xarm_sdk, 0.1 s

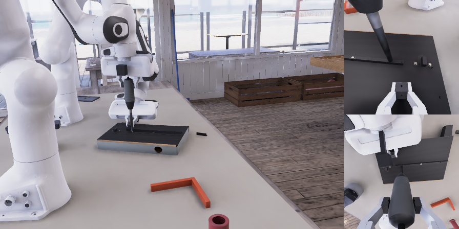R 340 -12 232, 1 2 -100, 85 -53 0, 38. L 339 50 54, -29 -77 -57, -93 36 0, 0. Camera 260 -1189 486, 19 93 -31, 98 -21 -4
right.set_servo_cartesian([340.5, -12.4, 231.6, -179.8, -1.5, 57.9])
right.set_gripper_position(400)
left.set_servo_cartesian([338.6, 50.0, 53.6, -179.9, -55.2, -111.2])
left.set_gripper_position(3)

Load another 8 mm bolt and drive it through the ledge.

right.set_servo_cartesian([340.5, -12.4, 231.3, -179.9, -1.4, 58.0])
right.set_gripper_position(0)
left.set_servo_cartesian([338.0, 50.0, 52.2, -180.0, -55.1, -111.1])
left.set_gripper_position(55)
